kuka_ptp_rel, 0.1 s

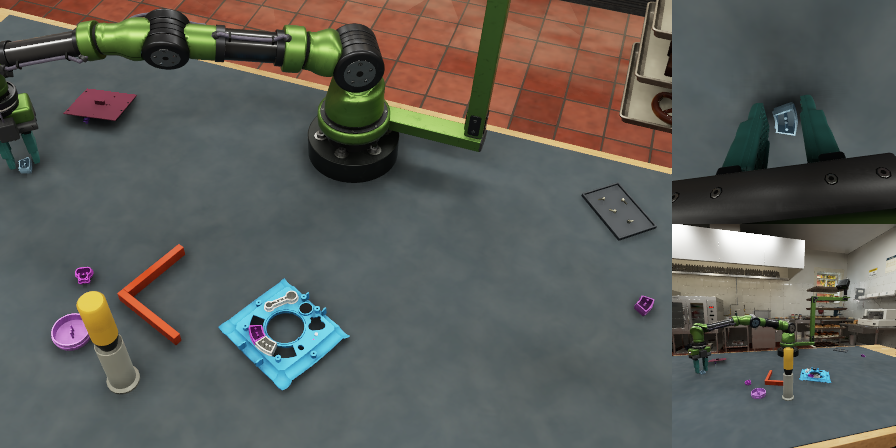R joints 61 73 -20 30 -9 93 -140, 250 -558 22, 0 0 -100, -66 75 0, 33. Camera 990 333 993, -61 -23 -76, -35 94 0

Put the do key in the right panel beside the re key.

GRIP(0.0)
